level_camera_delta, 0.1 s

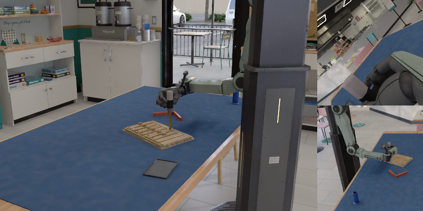R 52 474 1679, 11 18 -98, -99 4 -11, 23, tips 19 35 148, 31 77 150, 8 78 149, -14 52 67. Base. Camera 637, 0 28 96, 100 1 0

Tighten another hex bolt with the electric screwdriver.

R501504500500500500485t505539484i497480493m499481492r500500500 B500500500
